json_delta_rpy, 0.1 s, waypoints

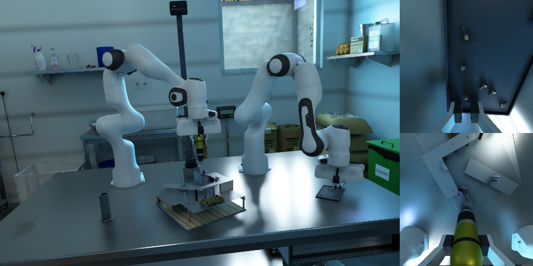R 328 29 266, 3 -1 -100, 0 -100 1, 34. L 420 648 19, 1 0 -100, -58 -81 -1, 12. Camera 1630 -83 572, -98 9 -20, 10 99 -6

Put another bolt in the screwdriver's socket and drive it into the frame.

{"right": {"position": {"x": 0.2, "y": -0.2, "z": -0.6}, "rotation": {"roll": 0.1, "pitch": 0.0, "yaw": 0.1}, "grip": 0.31}, "left": {"position": {"x": -0.1, "y": 0.1, "z": 0.0}, "rotation": {"roll": 0.0, "pitch": 0.0, "yaw": -1.9}}}
